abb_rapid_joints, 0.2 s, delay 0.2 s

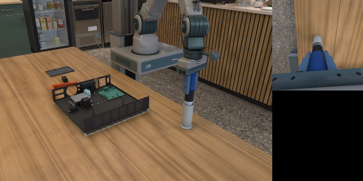R joints 14 43 -14 82 12 56 -37, 611 -231 922, 2 -1 -100, 11 -99 1, 32. Torso joints 500. Base. Camera 1146 -868 1304, -72 54 -43, 59 81 0
MoveAbsJ [13.7,42.8,-14.3,81.7,11.7,56.4,-37.1], vmax, fine, tool0;
g_MoveTo 32.2;
Set_torso [500.3];
Set_base [0.0,0.0,0.0];

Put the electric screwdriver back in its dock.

MoveAbsJ [13.9,43.0,-14.2,81.4,11.8,56.9,-37.2], vmax, fine, tool0;
g_MoveTo 48.3;
